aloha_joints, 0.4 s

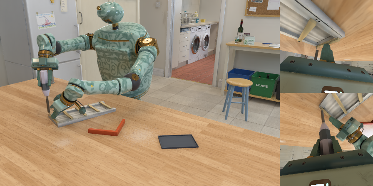R joints 103 5 -70 63 96 -90 42, 700 42 944, 40 34 -85, -64 77 0, 33. L joints 78 18 -46 54 108 -88 -31, 707 98 798, 15 -65 -74, 97 23 0, 0. Torso joints 179. Base. Camera 1323 1032 1286, -77 -55 -33, -58 81 1
[1.367, 0.318, -0.794, 0.939, 1.891, -1.544, -0.544, 0.00, 1.802, 0.084, -1.214, 1.095, 1.676, -1.576, 0.733, 0.30, 0.179, 0.000, 0.000, 0.000]

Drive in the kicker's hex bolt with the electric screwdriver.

[1.365, 0.315, -0.795, 0.934, 1.888, -1.541, -0.546, 0.00, 1.794, 0.093, -1.216, 1.111, 1.672, -1.574, 0.738, 0.21, 0.179, 0.000, 0.000, 0.000]
